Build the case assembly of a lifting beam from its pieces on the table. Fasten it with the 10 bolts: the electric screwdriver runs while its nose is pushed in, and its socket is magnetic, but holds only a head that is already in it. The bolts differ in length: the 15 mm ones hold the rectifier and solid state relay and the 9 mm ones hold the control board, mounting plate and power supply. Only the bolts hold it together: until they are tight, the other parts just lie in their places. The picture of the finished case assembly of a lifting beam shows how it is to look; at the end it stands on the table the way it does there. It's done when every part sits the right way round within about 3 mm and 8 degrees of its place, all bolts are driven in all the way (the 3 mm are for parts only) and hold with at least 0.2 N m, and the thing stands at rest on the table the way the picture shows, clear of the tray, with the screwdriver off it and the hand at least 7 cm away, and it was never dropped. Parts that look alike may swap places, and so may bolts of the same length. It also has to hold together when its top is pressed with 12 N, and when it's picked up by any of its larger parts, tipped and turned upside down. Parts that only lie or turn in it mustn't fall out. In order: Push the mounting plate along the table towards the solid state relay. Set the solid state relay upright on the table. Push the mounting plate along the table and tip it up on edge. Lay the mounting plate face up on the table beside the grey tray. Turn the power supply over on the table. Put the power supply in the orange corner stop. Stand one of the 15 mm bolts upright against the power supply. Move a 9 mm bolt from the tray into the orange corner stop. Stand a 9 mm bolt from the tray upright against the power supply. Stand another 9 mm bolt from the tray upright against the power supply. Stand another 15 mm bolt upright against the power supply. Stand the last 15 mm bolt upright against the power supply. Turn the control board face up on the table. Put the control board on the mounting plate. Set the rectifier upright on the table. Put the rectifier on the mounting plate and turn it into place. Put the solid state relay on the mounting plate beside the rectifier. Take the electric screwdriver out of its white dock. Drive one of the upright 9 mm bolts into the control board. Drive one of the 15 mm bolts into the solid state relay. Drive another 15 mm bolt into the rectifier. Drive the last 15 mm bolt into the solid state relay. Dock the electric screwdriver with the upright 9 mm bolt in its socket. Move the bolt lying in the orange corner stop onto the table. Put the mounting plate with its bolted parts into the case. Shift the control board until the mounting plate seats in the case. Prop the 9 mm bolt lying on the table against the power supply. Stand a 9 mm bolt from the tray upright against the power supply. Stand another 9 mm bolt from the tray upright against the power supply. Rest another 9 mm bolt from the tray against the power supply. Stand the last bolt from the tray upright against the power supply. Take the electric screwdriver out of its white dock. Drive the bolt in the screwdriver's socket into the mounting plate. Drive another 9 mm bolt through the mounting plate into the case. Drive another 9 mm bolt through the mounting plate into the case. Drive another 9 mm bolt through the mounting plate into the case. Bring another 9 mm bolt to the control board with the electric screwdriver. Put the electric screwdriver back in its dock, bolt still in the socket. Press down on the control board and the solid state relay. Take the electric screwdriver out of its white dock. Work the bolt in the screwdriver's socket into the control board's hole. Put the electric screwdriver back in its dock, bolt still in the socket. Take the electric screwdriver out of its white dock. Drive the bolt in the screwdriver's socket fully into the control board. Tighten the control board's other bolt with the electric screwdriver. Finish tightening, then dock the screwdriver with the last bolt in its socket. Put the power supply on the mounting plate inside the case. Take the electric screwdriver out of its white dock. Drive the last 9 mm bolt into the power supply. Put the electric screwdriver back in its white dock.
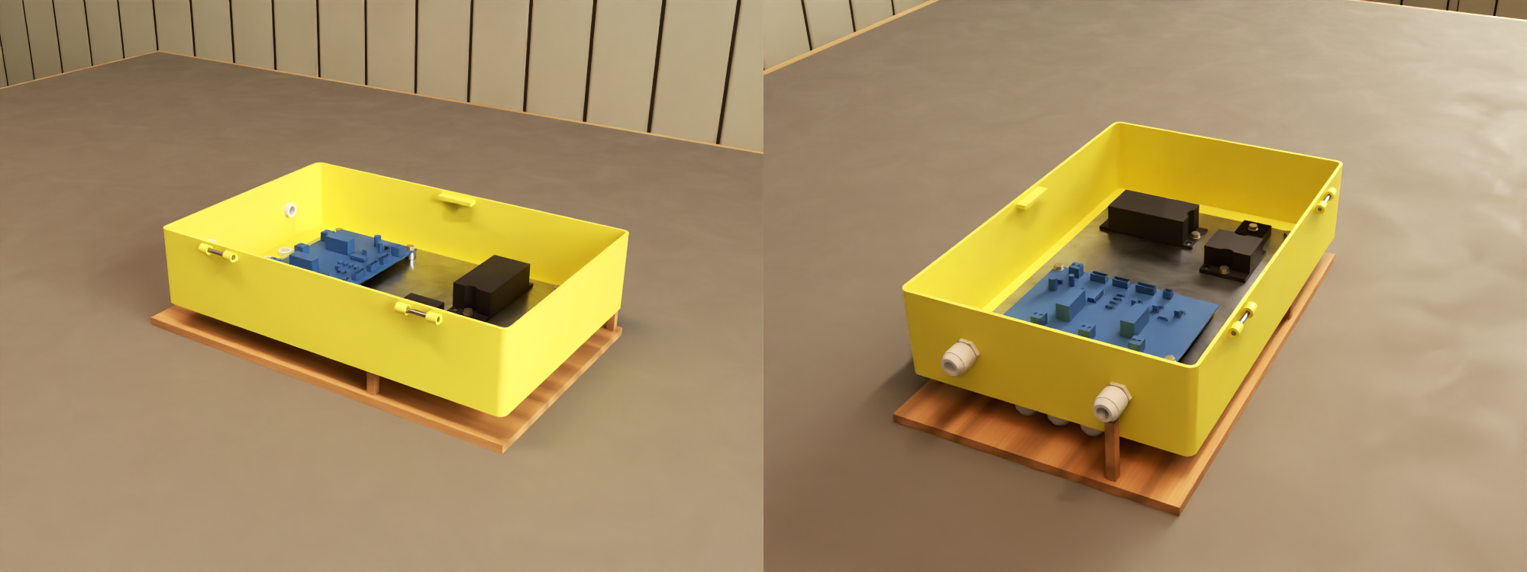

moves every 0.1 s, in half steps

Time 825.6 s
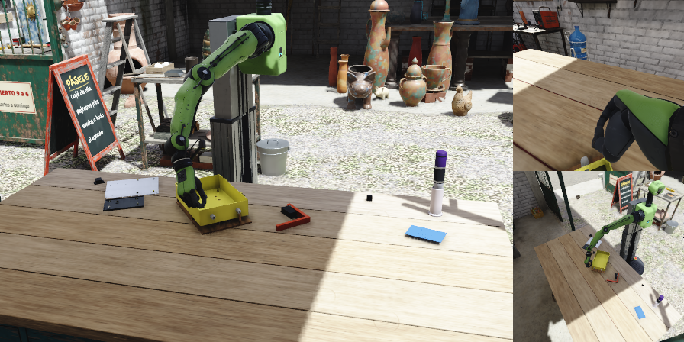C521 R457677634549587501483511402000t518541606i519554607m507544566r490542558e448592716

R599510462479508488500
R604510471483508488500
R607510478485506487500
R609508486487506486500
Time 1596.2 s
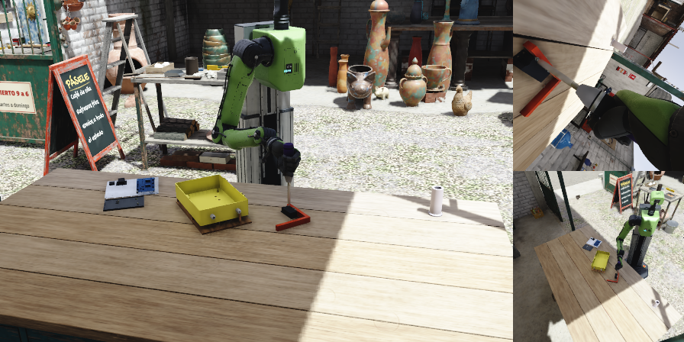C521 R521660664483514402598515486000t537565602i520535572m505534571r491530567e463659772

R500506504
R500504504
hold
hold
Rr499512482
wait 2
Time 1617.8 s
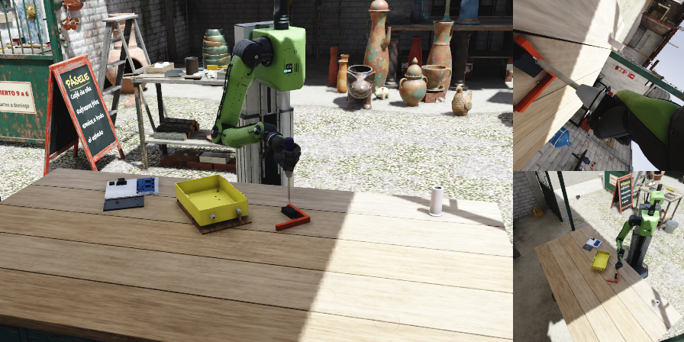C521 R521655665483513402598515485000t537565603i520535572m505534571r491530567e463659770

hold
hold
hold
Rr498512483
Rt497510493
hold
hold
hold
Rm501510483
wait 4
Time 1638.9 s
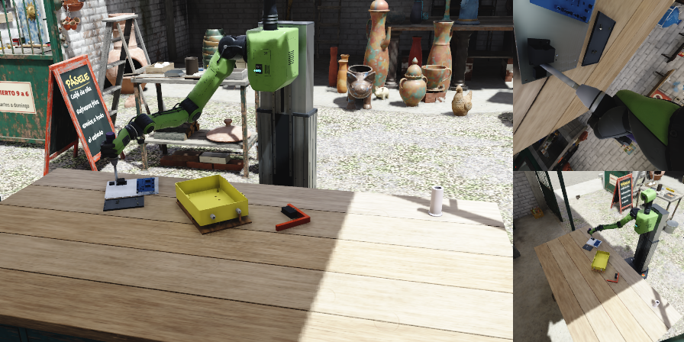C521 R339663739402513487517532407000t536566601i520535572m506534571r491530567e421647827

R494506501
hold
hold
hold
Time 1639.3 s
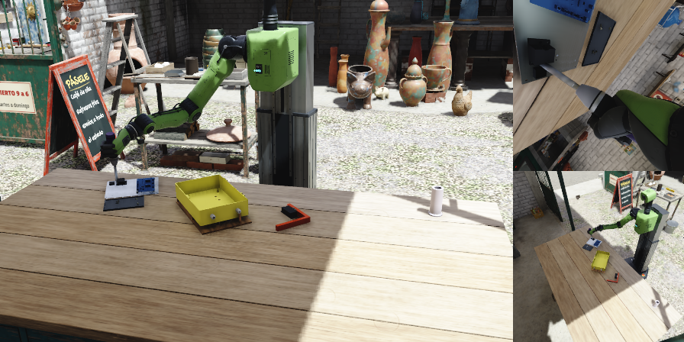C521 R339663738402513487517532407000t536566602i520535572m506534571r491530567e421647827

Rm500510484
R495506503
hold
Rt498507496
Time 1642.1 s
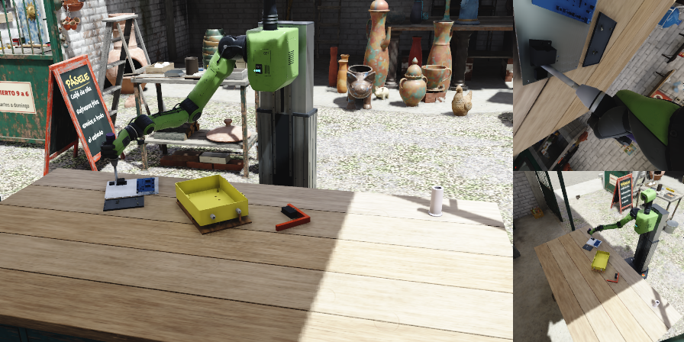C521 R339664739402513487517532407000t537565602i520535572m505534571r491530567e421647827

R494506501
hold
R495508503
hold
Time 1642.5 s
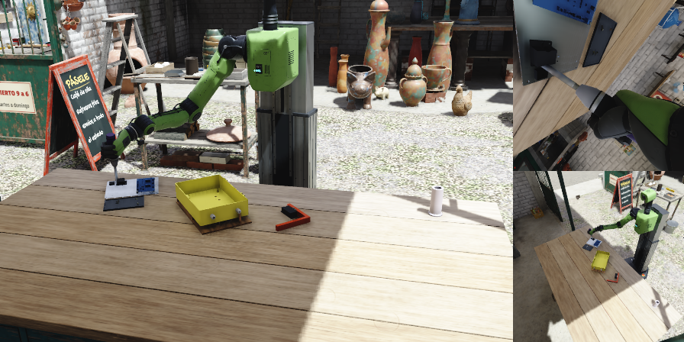C521 R339664738402513486517532407000t536565602i520535572m505534571r491530567e421648827

hold
hold
hold
hold
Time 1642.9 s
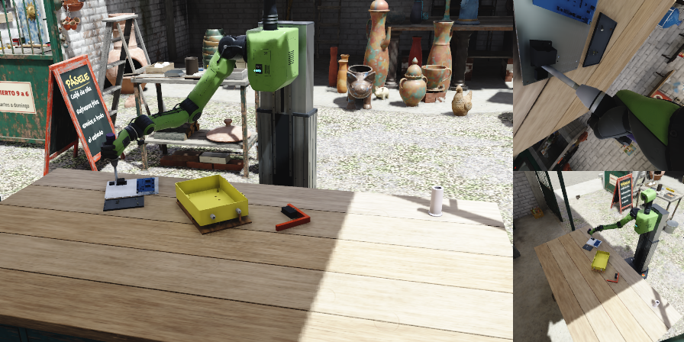C521 R339664738402513487517532407000t536565602i520535572m505534571r491530567e421648827

hold
hold
hold
hold
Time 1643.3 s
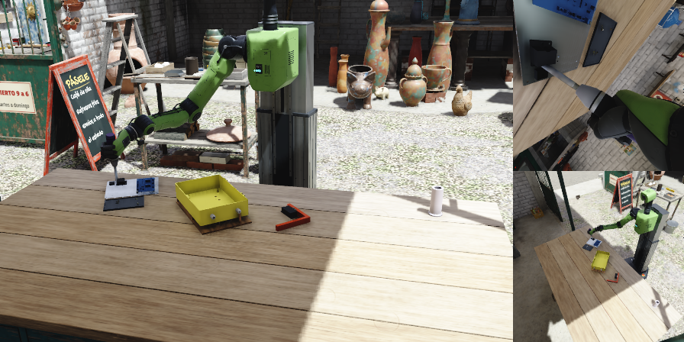C521 R339664738402513487517532407000t536565602i520535572m505534571r491530567e421648827

hold
R496502502i502508484
R498498501
R501498502
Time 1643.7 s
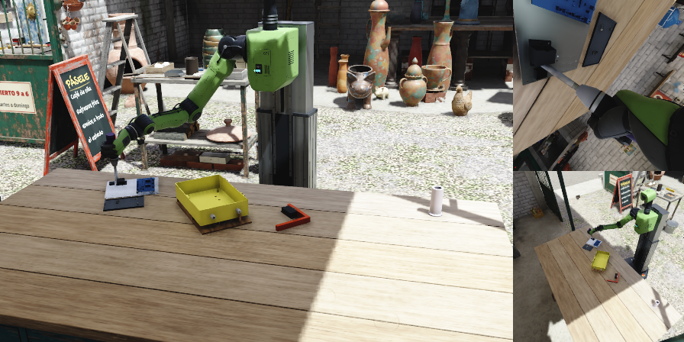C521 R339664738402513487517532407000t536565602i519535572m505534571r491530567e421648827

R501498502
hold
hold
hold
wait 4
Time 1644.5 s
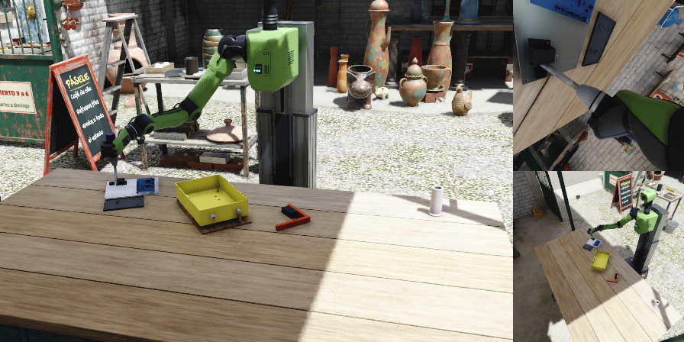C521 R339663739402513487517532407000t536565602i519535572m505534571r491530567e421647828

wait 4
Rt497508495
hold
Rr499513483
hold
R496502502498502496500
R488504508496508491500
R482506513493512486500
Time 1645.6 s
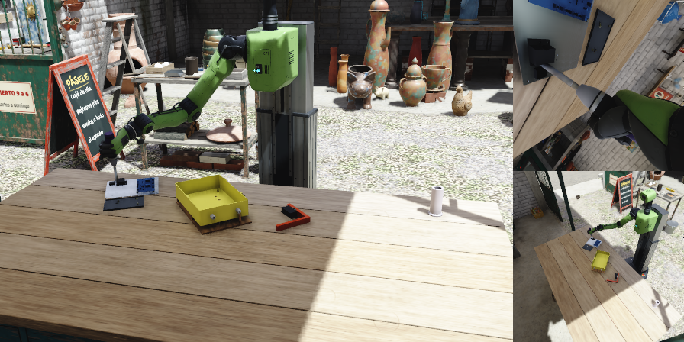C521 R337664740402517490515529406000t536565602i519535572m505534571r491530567e421647827

R479506517494514483500
R480506514495516485500
R480508509499516485500
R481508507504516485500
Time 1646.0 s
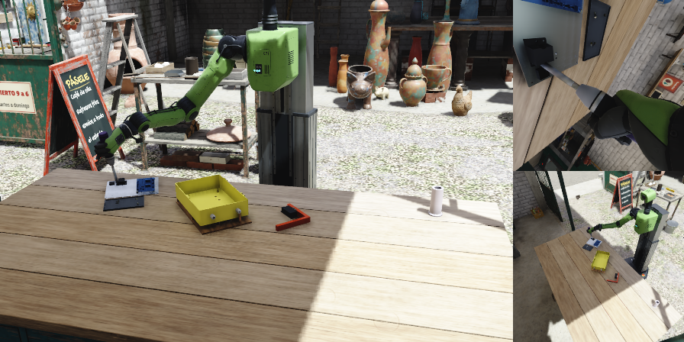C521 R333665743404527500507526404000t536565602i519535572m505534571r491530567e419645825

R482508504505516487500
R484510503505514487500
R484512503507514486500
R484512503507514486500
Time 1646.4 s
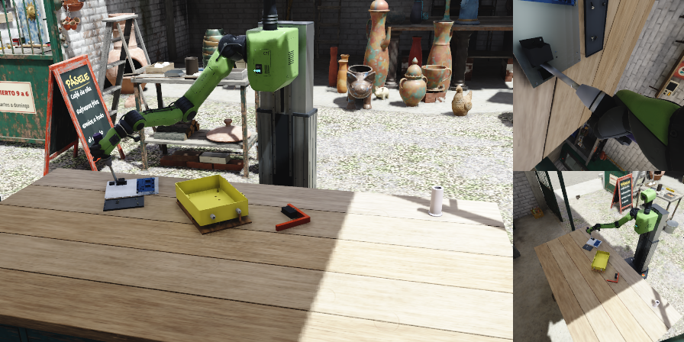C521 R329668744407535512499530405000t536565602i519535572m505534571r491530567e417644819

R484510503507514486500
R482512504508514483500i503508483
R476518505510518480500
R478518504510516480500
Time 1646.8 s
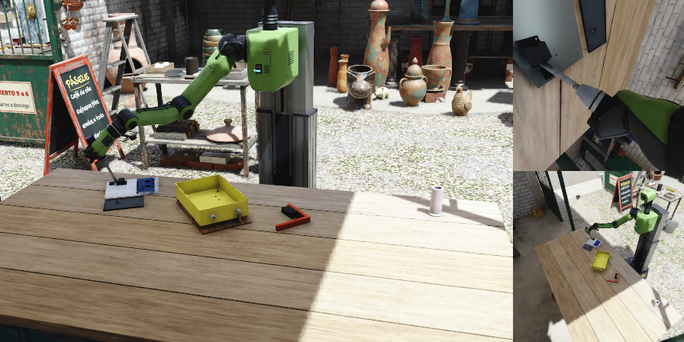C521 R325671745415545525491536407000t537565602i520535572m505534571r491530567e415640810

R487508502507510488500
R496498500t498508495
R498492501500500500500
R497486499
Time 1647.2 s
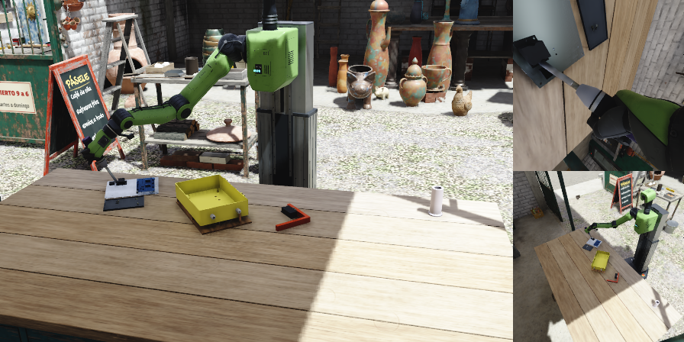C521 R324671746417548529490538408000t537565602i520535572m506534571r491530567e414638806

R496480497
R496480495
hold
R500494496499500498500i502508484
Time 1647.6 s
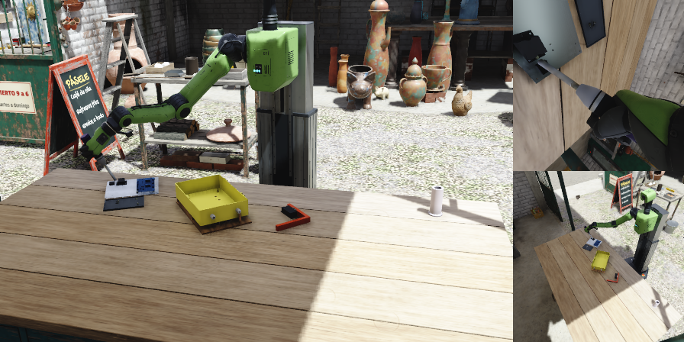C521 R322669746417547529489538408000t537565602i520535572m506534571r491530567e413637806

hold
hold
hold
hold
hold
hold
Rt497507496
hold
hold
Ri501508484
hold
hold
Rt497507496
hold
hold
Rt497507496
hold
hold
hold
hold
Ri502508484
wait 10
Rm499510484
hold
hold
hold
Ri503508483
Rm500510484r498512484
hold
hold
hold
hold
hold
hold
hold
hold
Rm501510484
hold
Ri502508484r499513484
hold
hold
hold
hold
Rm500510484
hold
hold
hold
hold
hold
hold
Rm499510484
hold
hold
hold
hold
hold
Rt497508495
Rm500510484
hold
hold
hold
hold
hold
hold
R505496496
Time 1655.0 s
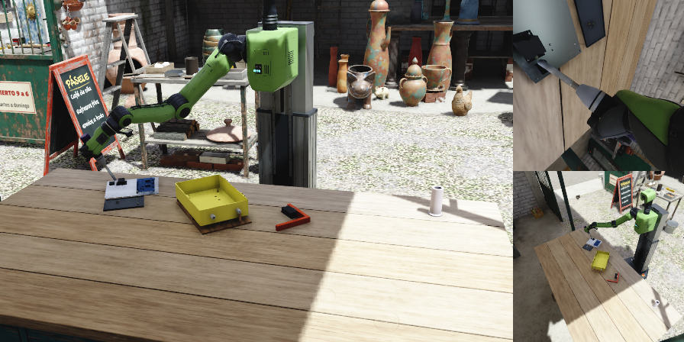C521 R322668745417547529489538408000t537565602i520535572m505534571r491530567e413637806

R504488498499500498500
R502478499499502498500m501510484
R503462501499504498500
R504446503499506498500t497507496
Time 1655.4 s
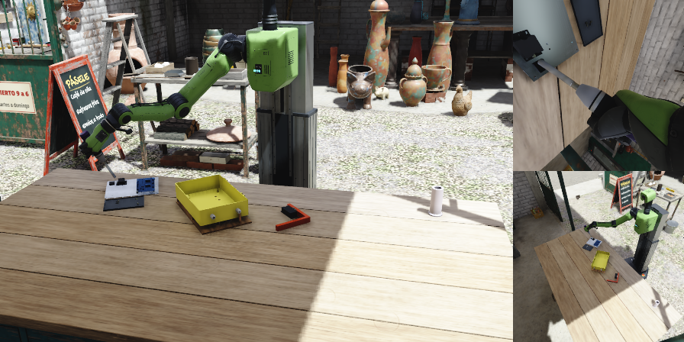C521 R322664746417547531488538408000t537565602i520535572m506534571r491530567e412636806

R503428505499508498500
R503416505499508498500
R502414504499508498500
R502422504499508498500m500510484r499513483
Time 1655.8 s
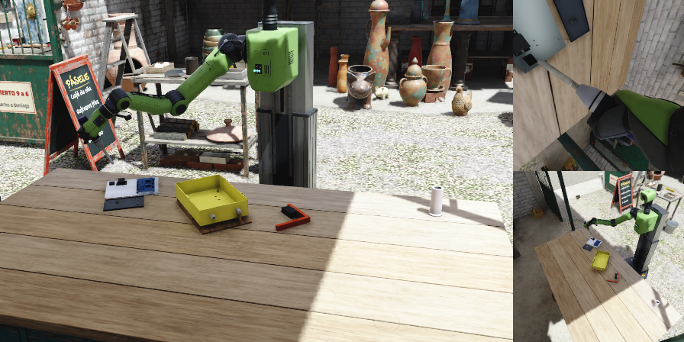C521 R323649747419547535482538409000t537565602i520535572m506534571r491530567e409632805

R502434504499506498500
R501448502499504498500
R501472502
R502488499
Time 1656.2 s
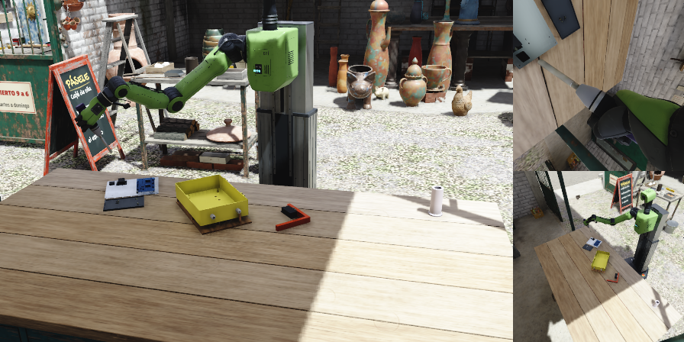C521 R322638748420547538479538410000t537565602i520535572m506534571r491530567e407629804

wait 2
Rm499510484
B500500501
R505498491499498498500 B500500506
R509498478499496498500 B500500516
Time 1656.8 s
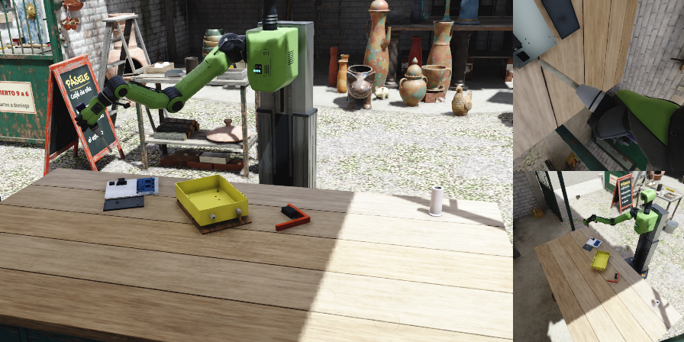C521 R323638748420547538480538410000t537565602i520535572m505534571r491530567e407629803

R518498458498492496500i501508483 B500500527
R527496445498488496500 B500500537
R532496441496486497500 B500500546
R532496445496488497500 B500500555
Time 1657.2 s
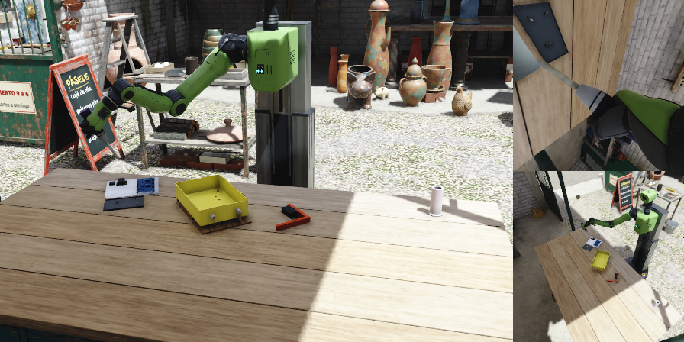C521 R336638720415548523496537407000t536565602i519535572m505534571r491530567e412629787

R532498450497488495500 B500500562
R533498453497488495500i502508483m500511484 B500500569
R533496458498490496500 B500500575
R534496464498490496500 B500500579
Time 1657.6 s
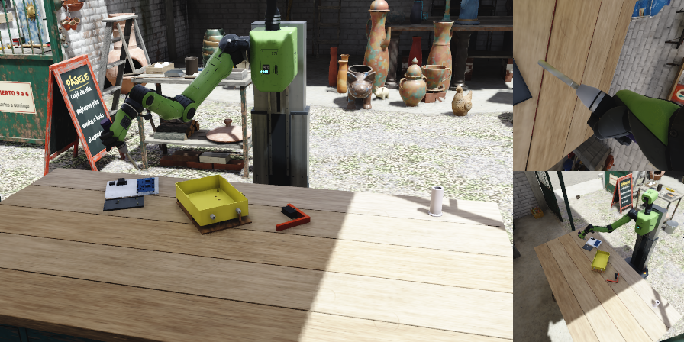C521 R366638678413550499522536409000t536565602i519535572m505534571r491530567e425629762

R529496473498492496500 B500500582
R526498481498494496500 B500500584
R520498486499494498500m501511484 B500500585
R516498492499496498500 B500500585
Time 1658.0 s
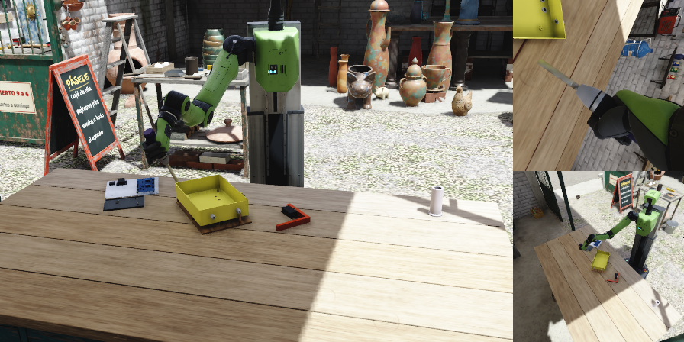C521 R410638643418551475547536419000t536565602i519535572m505534571r491530567e445629740

R510496498 B500500583
R501496502 B500500580
R492498506499502498500 B500500574
R482498509499504498500 B500500569
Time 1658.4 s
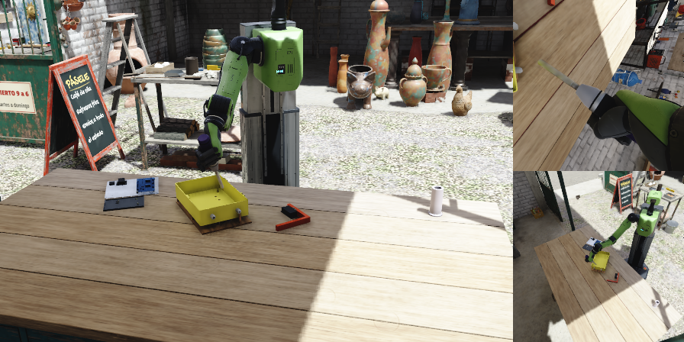C521 R453638623425550456564535432000t536565602i519535572m506534571r491530567e465629725

R474498510502506499500i503508484 B500500562
R468496511502506499500m500511484 B500500555
R461498512500508500500 B500500546
R455498512500510500500 B500500536
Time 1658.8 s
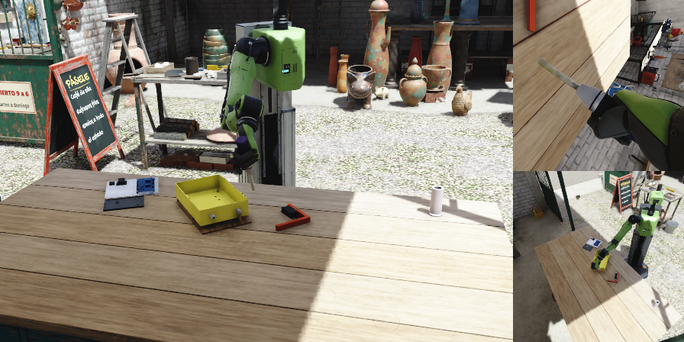C521 R479638616430550448571536439000t537565602i520535572m506534571r491530567e477629719

R448498511501512502500t498507496 B500500526
R445498510501512502500m499511484 B500500516
R443498511501512502500i502508484 B500500507
R446498512501512502500
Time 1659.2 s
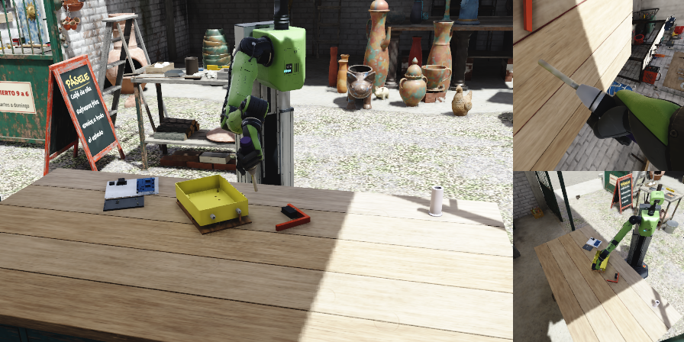C521 R478638616427548451568538437000t537565602i520535572m505534571r491530567e476629718

R458498509500510500500
R475498507500506500500
R489498505r498513484
hold
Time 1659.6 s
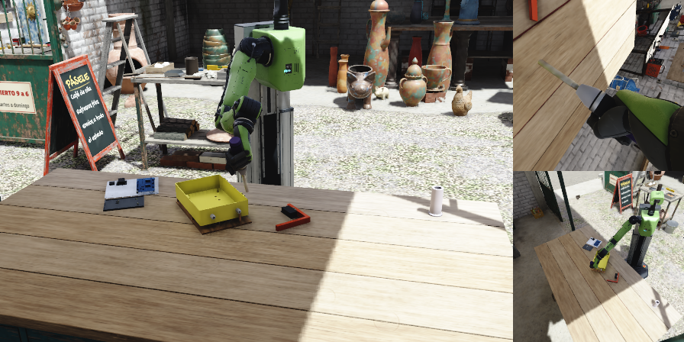C521 R471638618424547455564538433000t537565602i520535572m505534571r491530567e472629719

hold
R504498500
Rm500511484
hold
R501498502t497507496
hold
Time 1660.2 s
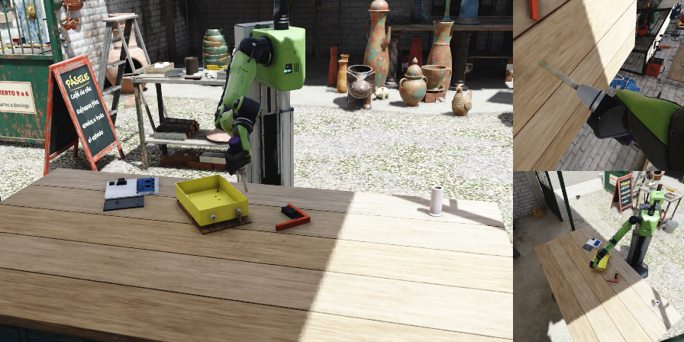C521 R471638618424547455563538433000t537565602i520535572m505534571r491530567e471629719

hold
hold
R519496502498494501500
R537494507495488503500
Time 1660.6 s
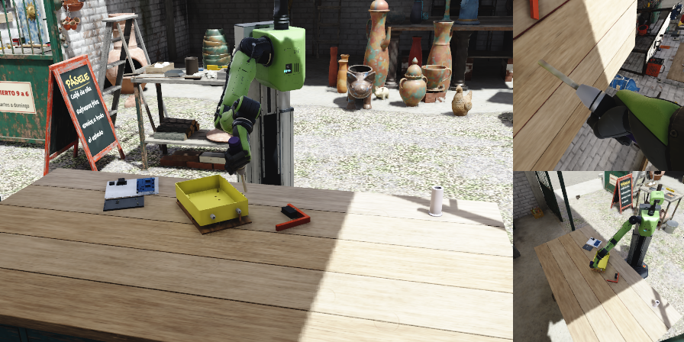C521 R471638618424546453564538433000t537565602i520535572m505534571r491530567e471629719

R560494516490480502500
R575494522488474503500t496506496
R588496531486470504500r499513484
R594496540484468503500
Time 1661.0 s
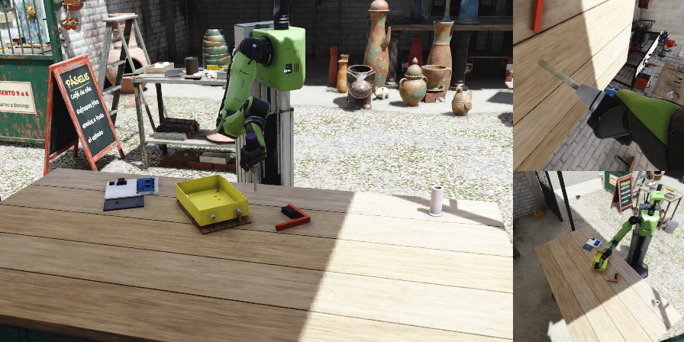C521 R485637622432539438573535442000t536565602i520535572m505534571r491530567e473636724

R595500552483466501500
R593506562482466500500
R590514568483468497500
R583518573482468495500m501511484
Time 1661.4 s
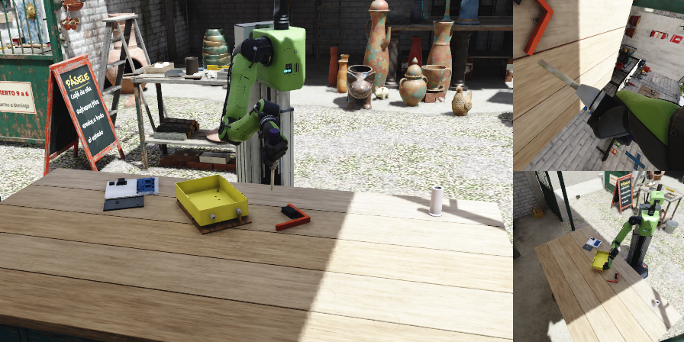C521 R504638633449529419585529456000t536566601i520535572m505534571r491530567e473646735

R577526579483468492500
R572532583483468492500
R561540577485472492500
R551548571486476493500
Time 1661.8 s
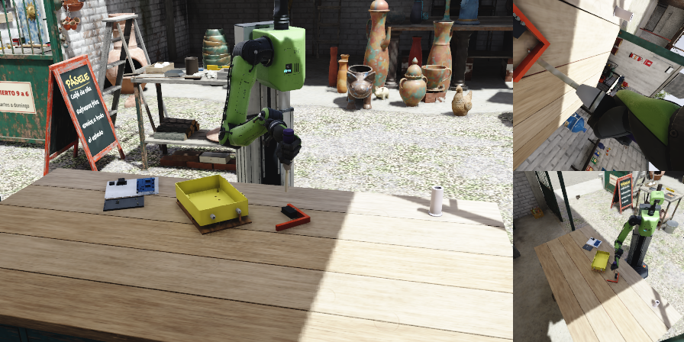C521 R518643648468519407594520472000t536566601i520535572m506534571r491530567e471655752

R538554557490480494500m500511484
R528554544493486494500
R515548528496490495500
R509538518t498505497
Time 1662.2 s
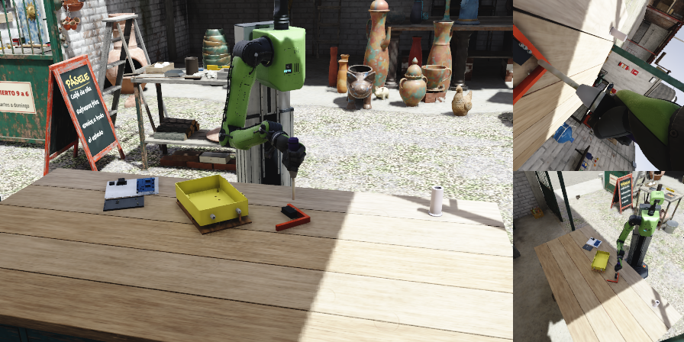C521 R524653657479514403597515481000t536566601i520535572m506534571r491530567e471660764

R502530510
R502524508502498499500i501509484m499511485
R501516506
hold
